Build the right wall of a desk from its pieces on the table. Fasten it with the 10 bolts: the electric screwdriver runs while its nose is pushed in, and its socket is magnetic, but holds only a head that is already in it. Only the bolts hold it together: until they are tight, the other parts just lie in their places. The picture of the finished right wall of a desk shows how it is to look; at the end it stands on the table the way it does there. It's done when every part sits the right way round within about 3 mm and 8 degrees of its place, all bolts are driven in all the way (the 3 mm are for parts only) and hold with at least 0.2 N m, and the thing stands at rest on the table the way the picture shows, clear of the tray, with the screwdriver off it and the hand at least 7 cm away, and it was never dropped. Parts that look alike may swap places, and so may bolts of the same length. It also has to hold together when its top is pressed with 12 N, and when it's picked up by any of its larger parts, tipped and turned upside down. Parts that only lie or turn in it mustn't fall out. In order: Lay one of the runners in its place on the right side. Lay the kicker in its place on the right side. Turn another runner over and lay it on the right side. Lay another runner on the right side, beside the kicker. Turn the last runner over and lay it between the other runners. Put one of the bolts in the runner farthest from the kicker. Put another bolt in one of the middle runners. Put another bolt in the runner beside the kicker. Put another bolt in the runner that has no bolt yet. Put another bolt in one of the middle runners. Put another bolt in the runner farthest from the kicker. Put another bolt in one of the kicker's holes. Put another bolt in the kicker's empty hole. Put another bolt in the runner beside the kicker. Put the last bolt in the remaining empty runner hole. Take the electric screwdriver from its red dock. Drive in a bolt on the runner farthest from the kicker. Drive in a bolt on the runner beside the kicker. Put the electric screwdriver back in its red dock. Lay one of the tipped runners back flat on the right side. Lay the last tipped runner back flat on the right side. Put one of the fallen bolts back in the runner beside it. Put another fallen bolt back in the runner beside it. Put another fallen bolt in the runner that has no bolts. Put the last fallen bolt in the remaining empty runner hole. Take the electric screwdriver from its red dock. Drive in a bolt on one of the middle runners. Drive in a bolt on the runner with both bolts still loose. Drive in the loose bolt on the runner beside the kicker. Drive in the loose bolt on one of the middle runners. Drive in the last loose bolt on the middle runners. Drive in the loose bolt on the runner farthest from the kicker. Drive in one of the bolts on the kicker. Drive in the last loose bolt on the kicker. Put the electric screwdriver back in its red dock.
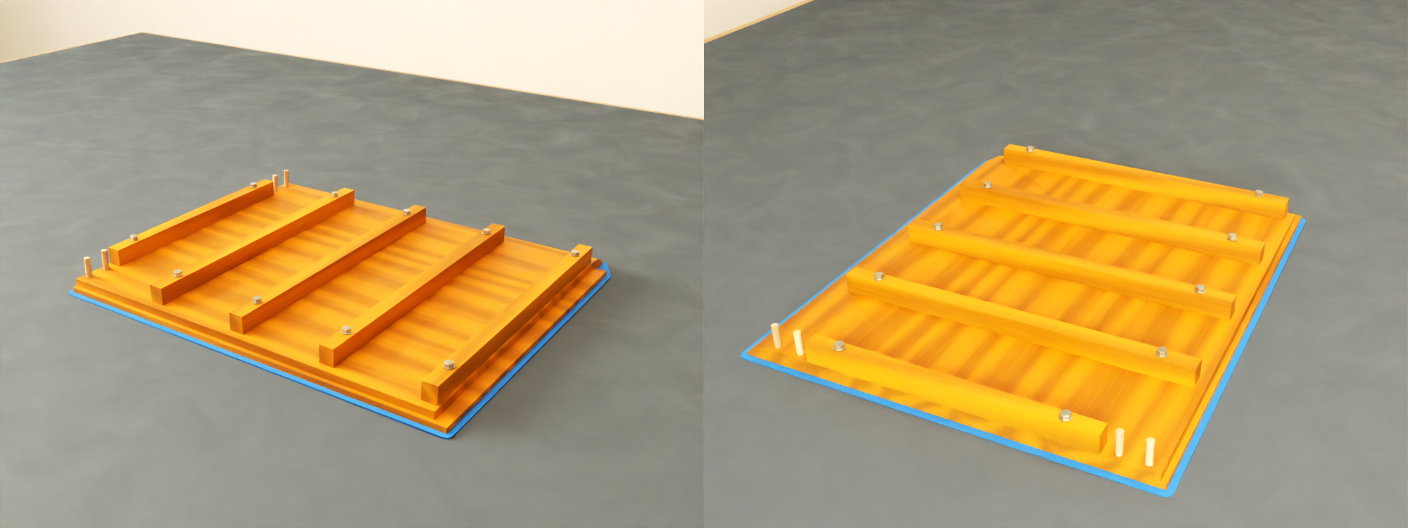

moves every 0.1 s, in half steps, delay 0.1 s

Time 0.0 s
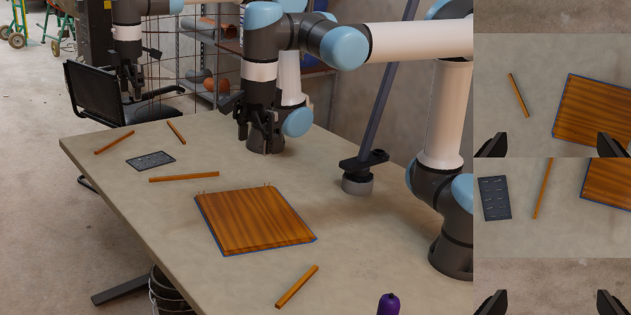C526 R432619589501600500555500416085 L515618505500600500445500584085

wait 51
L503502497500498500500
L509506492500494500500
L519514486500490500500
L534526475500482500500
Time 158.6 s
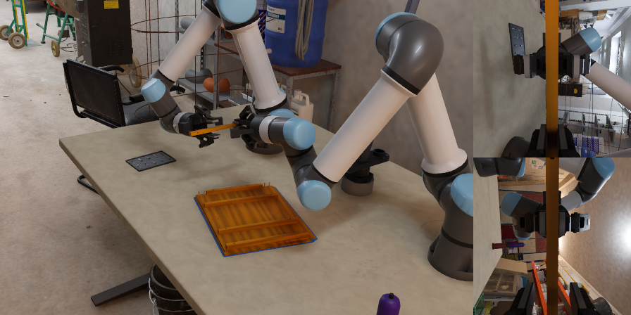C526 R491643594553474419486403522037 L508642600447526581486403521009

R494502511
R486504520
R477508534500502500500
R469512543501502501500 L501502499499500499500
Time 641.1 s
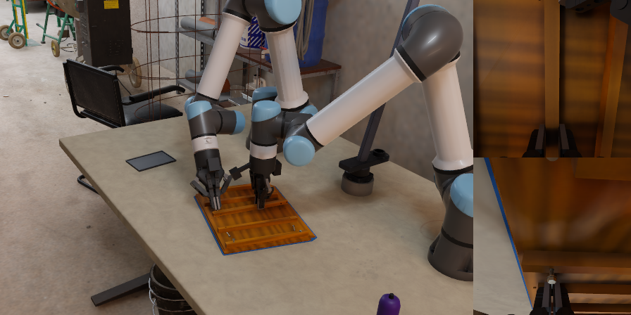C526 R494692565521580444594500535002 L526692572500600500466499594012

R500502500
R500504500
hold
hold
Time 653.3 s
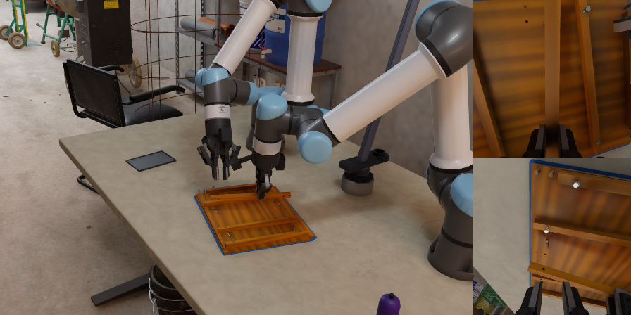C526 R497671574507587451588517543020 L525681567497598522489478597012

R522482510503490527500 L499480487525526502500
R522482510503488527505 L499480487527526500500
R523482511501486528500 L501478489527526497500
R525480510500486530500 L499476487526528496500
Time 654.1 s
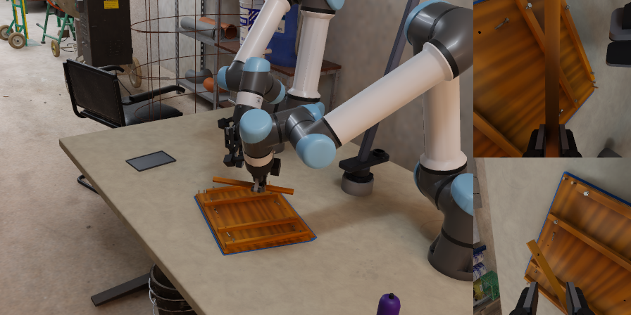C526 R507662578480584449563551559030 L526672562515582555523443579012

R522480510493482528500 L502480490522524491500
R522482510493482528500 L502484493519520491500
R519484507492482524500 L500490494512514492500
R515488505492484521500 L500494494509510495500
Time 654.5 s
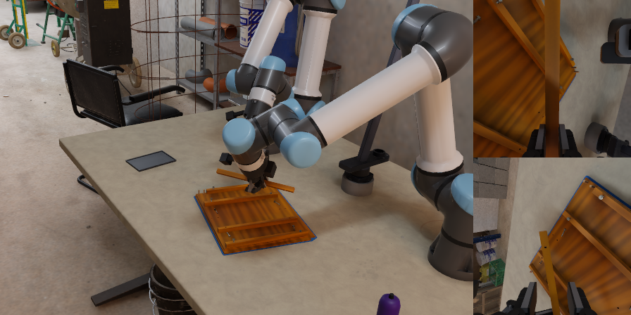C526 R512658580471576442543565563032 L526668560529572563531431565012

R511492503494490514500
R508494501495494507505 L500500500
hold
hold
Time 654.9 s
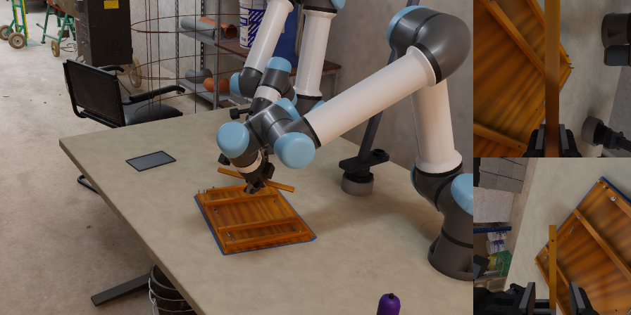C526 R515656581468571437532571563038 L526667559532570564532429562012

R500500500500500500497
hold
hold
hold
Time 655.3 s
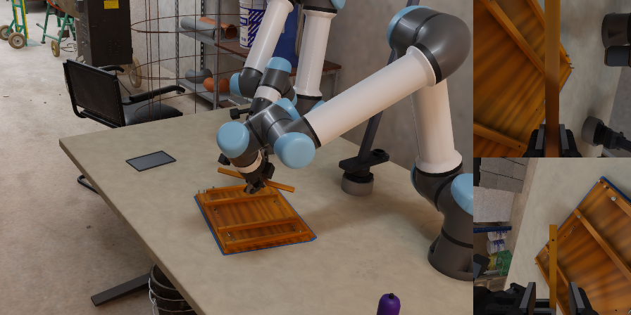C526 R515656581468571437532571563034 L526667559532570564532429562012

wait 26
R499504496
R499510490
R498518480
R497526473500500500503
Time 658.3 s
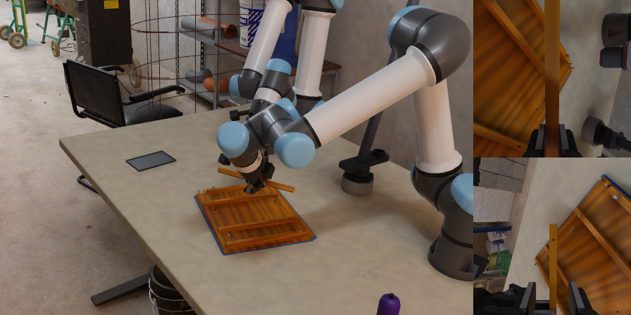C526 R515657579468571437532571563034 L526667559532570564532429562012

R496534469
R496534466500500500493
R495530470
R494522478499500501496
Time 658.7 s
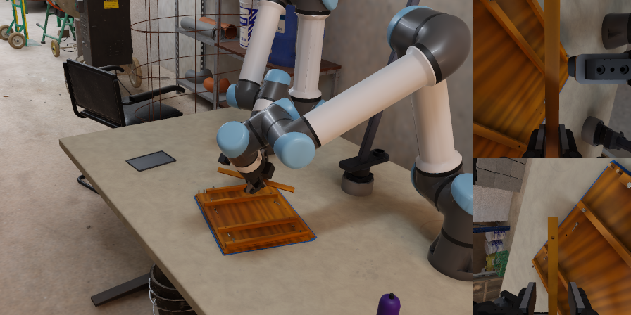C526 R514664572468571437532570563030 L526667559532570564532429562012

R497514487
R499508493
hold
hold
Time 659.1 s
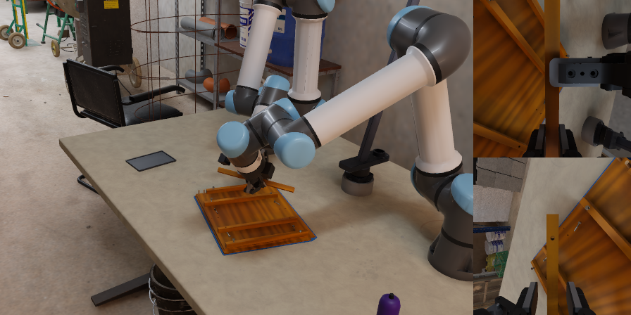C526 R513667570468571437532571563030 L526667559532570564532429562012

R500500500500500500470
hold
hold
hold
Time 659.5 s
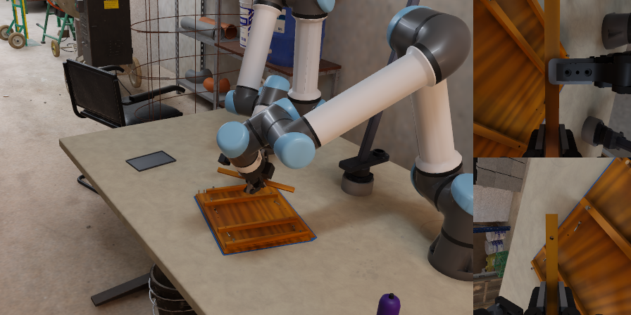C526 R513667570468571437532571563010 L526667559532570564532429562012

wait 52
L500500500500500500524
hold
hold
hold
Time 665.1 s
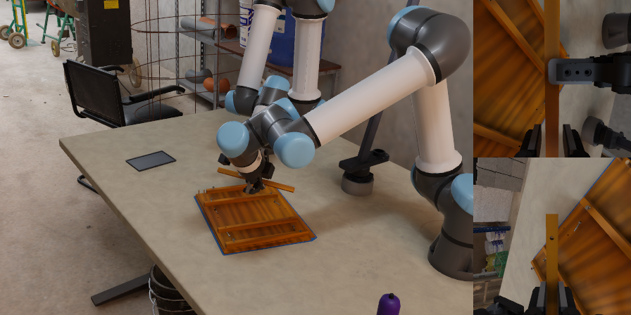C526 R513667570468571437532571563010 L526667559532570564532429562037

L500498500
L498494494
L494486487
L489474475
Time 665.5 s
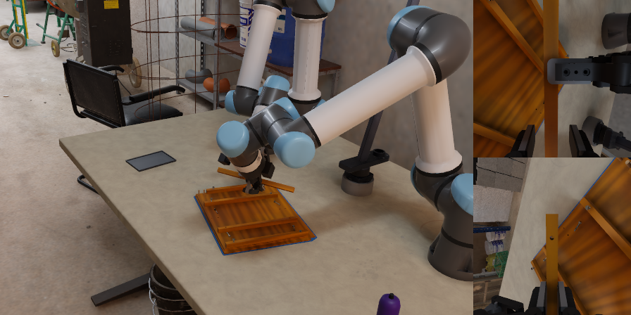C526 R513667570468571437532571563010 L526667559532570564532429562036

R500500500501498499500 L486466467499500501505
R499502499503496497500 L490462453497498500500
R497504497506494498500 L497460439496496501500
R499508496512488495500 L509466428493492504500
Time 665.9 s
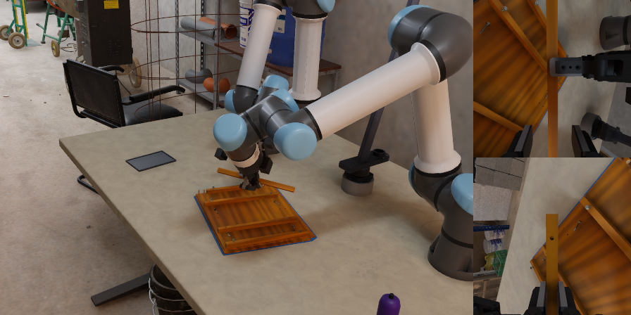C526 R513667570469571437531570564010 L523660551531571563532430563041

R498512494517482493500 L519474422488488505503
R496516493520478493500 L529482415487486503500
R496518493523476493500 L537482409486486505504
R496516493526474493500 L537482409486486505500
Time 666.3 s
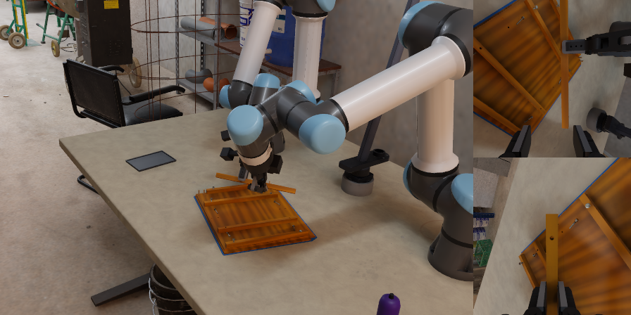C526 R512670568480580443526561575010 L527654534523576560529436571044

R498516491526474493500 L537480409483486505505
R498518491526476496500 L535482410483484502500
R499518493526476496500 L534482411483484502504
R499518493527474497500 L534484411483486502500
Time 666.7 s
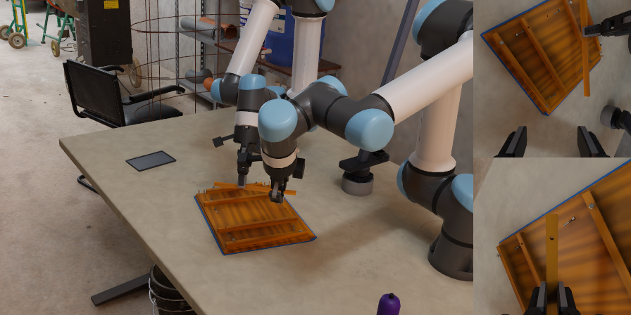C526 R511674566494590456512544589010 L535649514513583554522445580052

R495518491527474500500 L535482410483486502504
R495518491525474502500 L534482409483486502500
R495518491525476502500 L532480407483486502504
R496518490527476503500 L534478406482484500500
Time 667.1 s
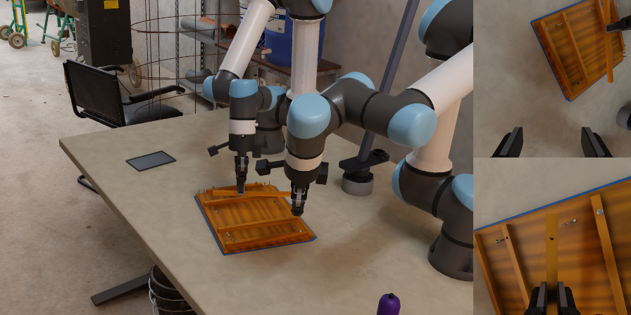C526 R511678565502597475494526597010 L542646495506589545513455588059

R495518491525476504500 L535480407483484499504
R493516493521478506500 L537482409483486499500
R496514493518480505500 L535482407483486499504
R499508496512486505500 L534480409483484499500
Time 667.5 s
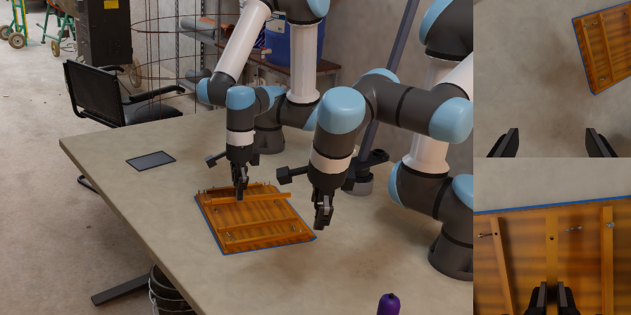C526 R510682563502600493476507597010 L550641474500594534503466594067

R499504499508492503500 L535480407483484499503
L537480406482484497500
L535480407482486497504
L535480407483486496500
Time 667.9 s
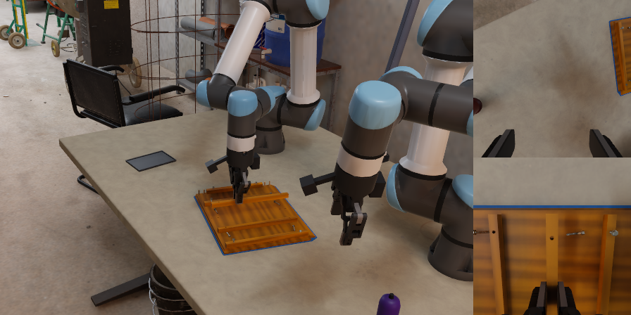C526 R509683562500600500469500595010 L557637454497597522491477597074

L535482404483484496504
L537482406483484496500
L538482410483486496503
L533484420486486496500
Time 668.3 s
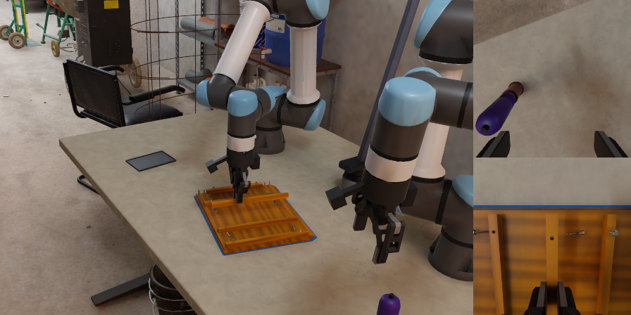C526 R509683562500600500469500595010 L565632433497599510479489597081

L528488432488488495500
L520492450490492495500
L510496469493496498500
L504498486
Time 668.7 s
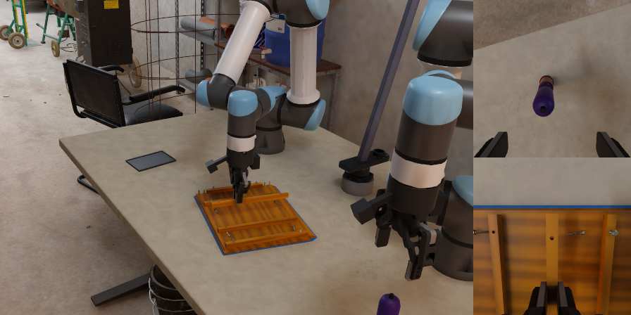C526 R509683562500600500469500595010 L571629418499600502471498596084

hold
hold
hold
hold
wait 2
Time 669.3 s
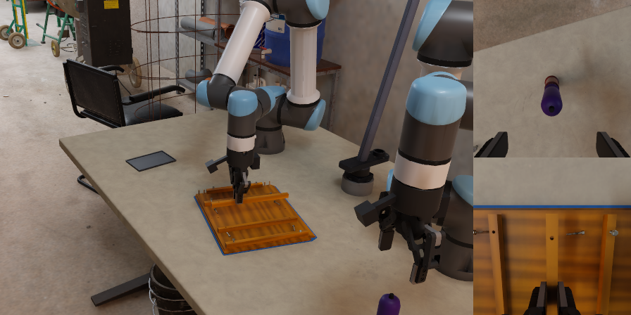C526 R509683562500600500469500595010 L572629417500600500470500595084

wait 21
R500502500
R499508499
R499516499
R499526499
R500534500
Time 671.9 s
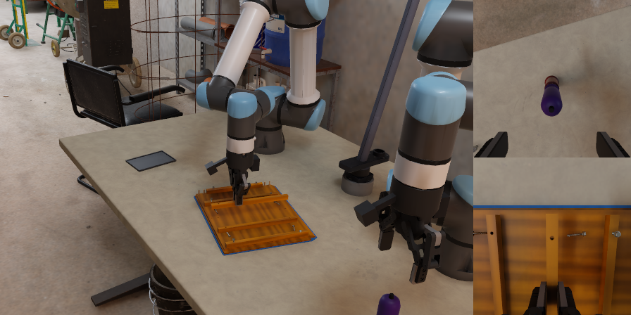C526 R509685562500600500469500595010 L572629417500600500470500595084

R500534500
R500526500
R500516500
R500510500
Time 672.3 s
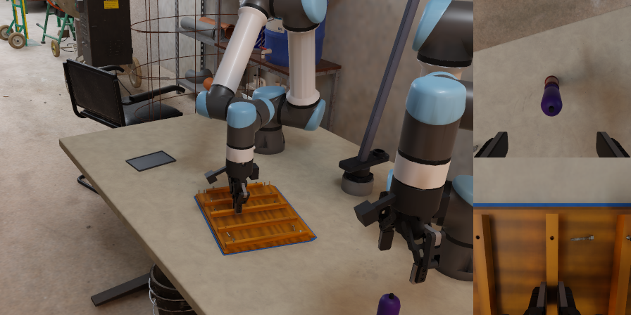C526 R509692562500600500469500595010 L572629417500600500470500595084

R500506500
hold
hold
hold
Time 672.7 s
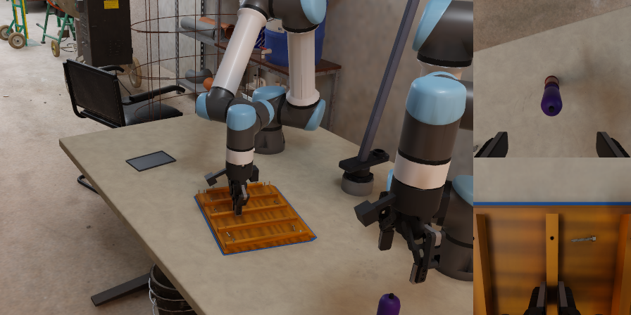C526 R509693562500600500469500595010 L572629417499600500470500595084

hold
hold
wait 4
R500502500500500500516
hold
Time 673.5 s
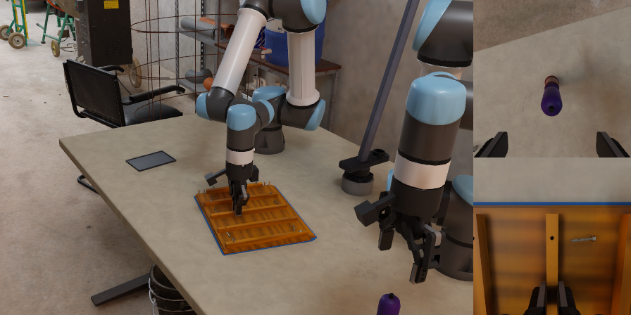C526 R509693562500600500469500595010 L572629417499600500470500595084

hold
hold
R500496500
R500492500
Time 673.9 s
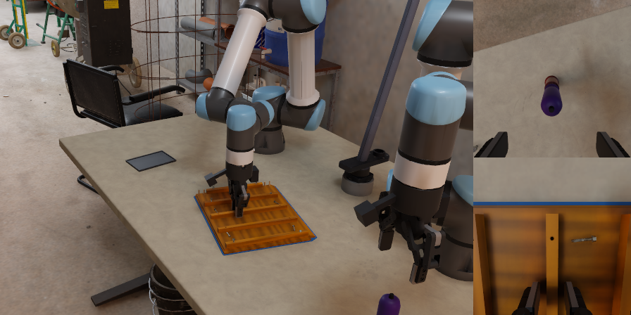C526 R509693562500600500469500595026 L572629417500600500470500595084

R500486500500500500504
R500476500
R500466500500500500513
R500458500
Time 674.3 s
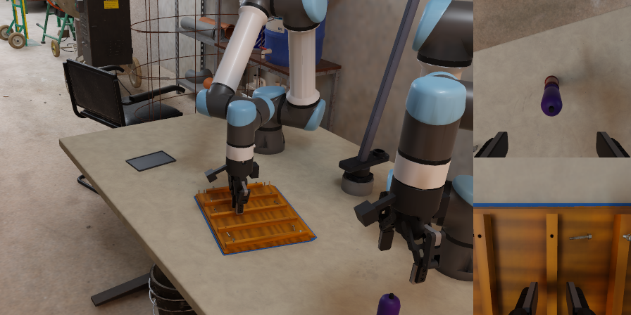C526 R509689562500600500469500595038 L572629417500600500470500595084

R500456500500500500520
R499456499
R500458497500500500514
R501466499
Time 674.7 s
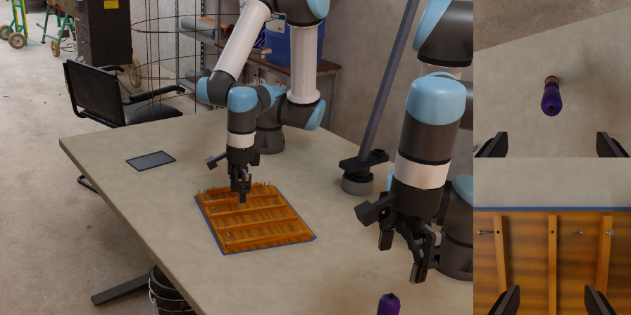C526 R509680562500600500469500595073 L572629417500600500470500595084

R500474500501500499503
R499484501
R500490500
R500494500
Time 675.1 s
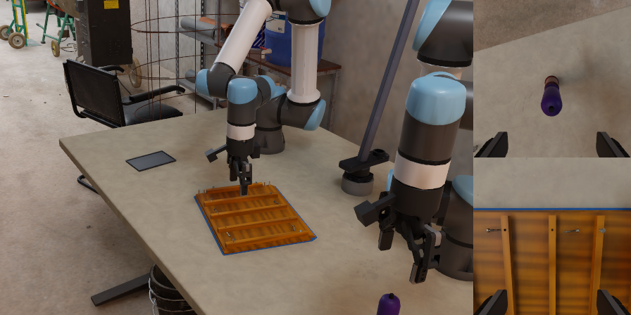C526 R509675562501600500469500595085 L572629417500600500470500595084

R500498500
hold
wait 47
R499502499500504500500
R497504497500510500493
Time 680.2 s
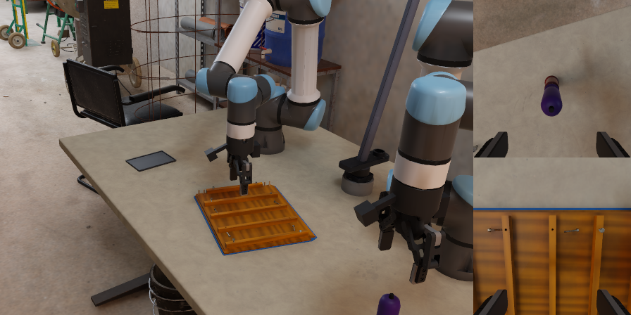C526 R509674562501600500469500595085 L572629417500600500470500595084

R496506498500518500500
R493506498500524500492
R492508497500532500500
R489508494500536500493
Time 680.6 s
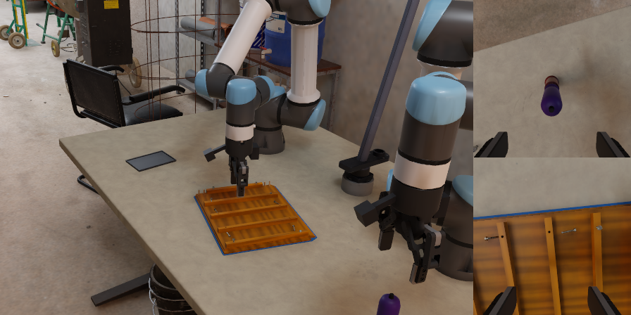C526 R508675561501600500481500598071 L572629417500600500470500595084

R489508494500538500500
R490508495500538500493
R490508495500536500500
R490508495500536500493
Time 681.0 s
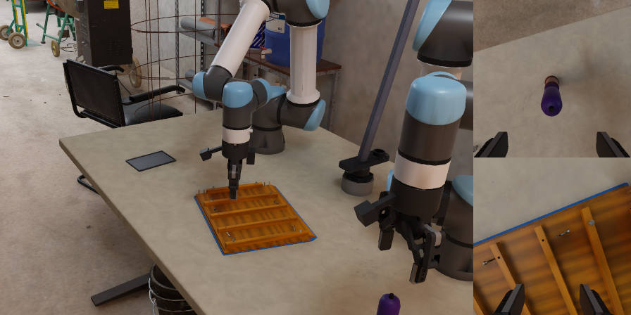C526 R506677560501600500510500600056 L572629417500600500470500595084

R490510495500538500500
R490510495500538500493
R490510495500536500500
R490508495499536501493
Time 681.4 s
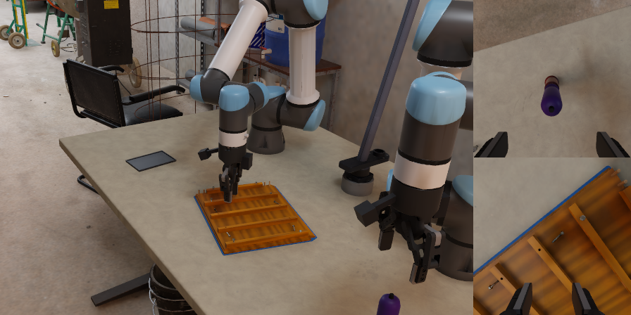C526 R504679559501600500538499593042 L572629417500600500470500595084

R490510495499536501500
R490510495500536500493
R490510495500538500500
R490508495500538500493
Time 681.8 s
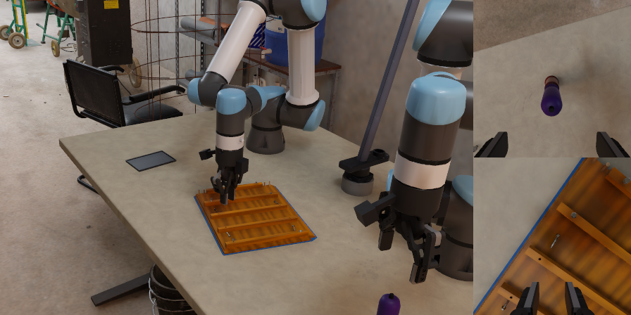C526 R502681558500600500562500579028 L572629417500600500470500595084

R490506495500536500500
R490506495500536500494
R490506495500534500500
R492506497500528500500
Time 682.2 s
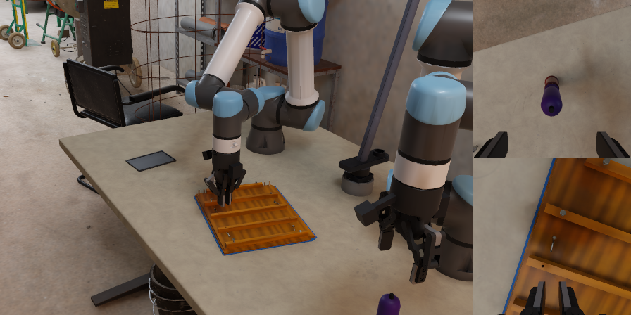C526 R499683557500600500581500558015 L572629417500600500470500595084

R495504497500520500500
R496504498500512500500
hold
R500500500500502500503
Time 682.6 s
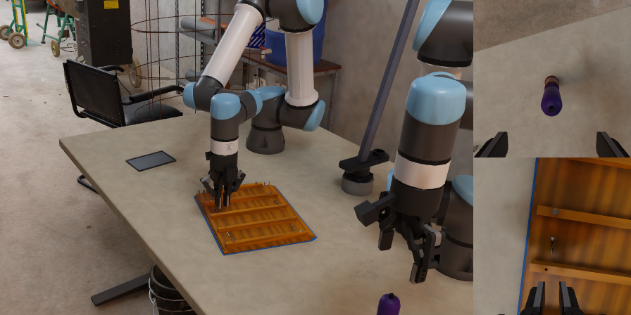C526 R498684556500600500590500544015 L572629417500600500470500595084

hold
R500500500500500500496
R500500500
hold
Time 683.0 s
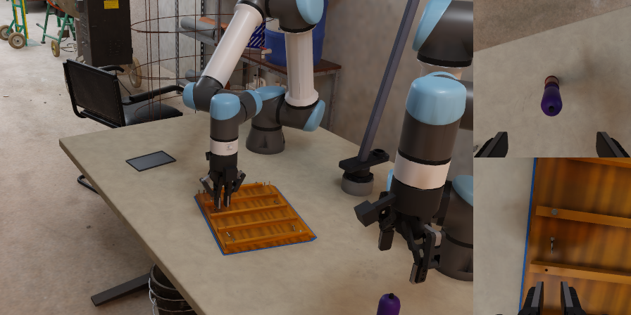C526 R498684556500600500590500543017 L572629417500600500470500595084

hold
hold
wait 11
R499500501497500500500
R498502504493500498500
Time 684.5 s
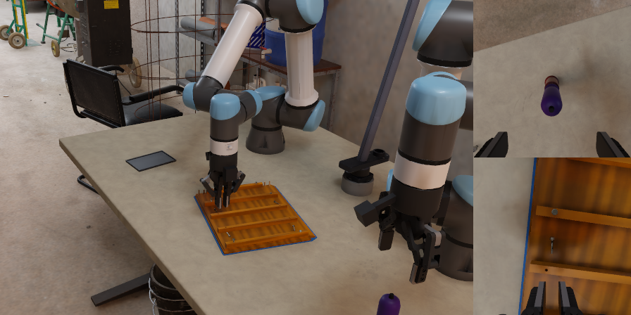C526 R498684556500600500590500543013 L572629417500600500470500595084

R497502508486500494500
R494504514478500487500
R490506519473500484500
R490506519468500485500
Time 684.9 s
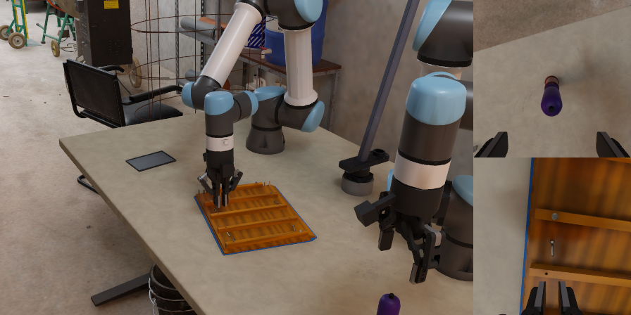C526 R497685559507599488590500543013 L572629417499600500470500595084

R490506519467500484500
R489504521467500484500
R490506522467502484500
R490506522467502484500
